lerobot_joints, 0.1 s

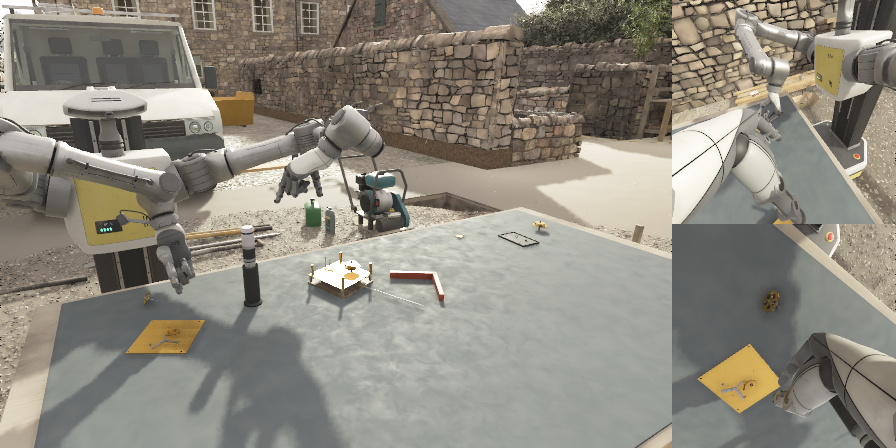R joints 115 27 -94 106 -97 64 120, 516 87 84, 88 -3 -48, -45 27 -85, 1, tips 16 38 134, 17 64 135, 7 47 80, -11 44 71. L joints 90 89 -84 75 -35 109 111, 474 422 250, -40 4 -92, 1 100 4, 72, tips 9 10 133, 16 -109 135, 7 -47 80, -11 -44 71. Torso joints 509. Base. Camera 1470 6 549, -83 44 -33, 47 88 -1
{"right_j1.pos": 115.2, "right_j2.pos": 26.7, "right_j3.pos": -94.3, "right_j4.pos": 106.4, "right_j5.pos": -97.4, "right_j6.pos": 63.5, "right_j7.pos": 119.7, "right_grip.pos": 1, "right_thumb_x.pos": 16.5, "right_thumb_y.pos": 37.8, "right_thumb_z.pos": 133.9, "right_index_x.pos": 17.1, "right_index_y.pos": 63.6, "right_index_z.pos": 135.4, "right_middle_x.pos": 7.2, "right_middle_y.pos": 47.2, "right_middle_z.pos": 79.9, "right_ring_x.pos": -11.0, "right_ring_y.pos": 43.6, "right_ring_z.pos": 70.8, "left_j1.pos": 90.0, "left_j2.pos": 88.5, "left_j3.pos": -84.3, "left_j4.pos": 75.2, "left_j5.pos": -35.5, "left_j6.pos": 108.6, "left_j7.pos": 111.0, "left_grip.pos": 69, "left_thumb_x.pos": 8.7, "left_thumb_y.pos": 10.1, "left_thumb_z.pos": 133.0, "left_index_x.pos": 15.9, "left_index_y.pos": -109.2, "left_index_z.pos": 135.1, "left_middle_x.pos": 6.7, "left_middle_y.pos": -47.0, "left_middle_z.pos": 80.0, "left_ring_x.pos": -11.0, "left_ring_y.pos": -43.9, "left_ring_z.pos": 71.3, "t1.pos": 509.4, "forward.pos": 0.0, "left.pos": 0.0, "turn_left.pos": 0.0}

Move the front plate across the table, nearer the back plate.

{"right_j1.pos": 115.1, "right_j2.pos": 27.1, "right_j3.pos": -94.3, "right_j4.pos": 106.8, "right_j5.pos": -97.5, "right_j6.pos": 63.4, "right_j7.pos": 119.9, "right_grip.pos": 1, "right_thumb_x.pos": 15.9, "right_thumb_y.pos": 38.2, "right_thumb_z.pos": 134.1, "right_index_x.pos": 17.0, "right_index_y.pos": 63.0, "right_index_z.pos": 135.4, "right_middle_x.pos": 7.1, "right_middle_y.pos": 46.6, "right_middle_z.pos": 79.2, "right_ring_x.pos": -11.0, "right_ring_y.pos": 43.5, "right_ring_z.pos": 70.3, "left_j1.pos": 90.2, "left_j2.pos": 88.4, "left_j3.pos": -84.2, "left_j4.pos": 75.5, "left_j5.pos": -35.5, "left_j6.pos": 108.4, "left_j7.pos": 111.5, "left_grip.pos": 70, "left_thumb_x.pos": 8.8, "left_thumb_y.pos": 10.2, "left_thumb_z.pos": 133.2, "left_index_x.pos": 15.9, "left_index_y.pos": -112.4, "left_index_z.pos": 134.0, "left_middle_x.pos": 6.7, "left_middle_y.pos": -47.2, "left_middle_z.pos": 80.1, "left_ring_x.pos": -11.1, "left_ring_y.pos": -44.0, "left_ring_z.pos": 70.5, "t1.pos": 509.3, "forward.pos": 0.0, "left.pos": -12.6, "turn_left.pos": 0.0}
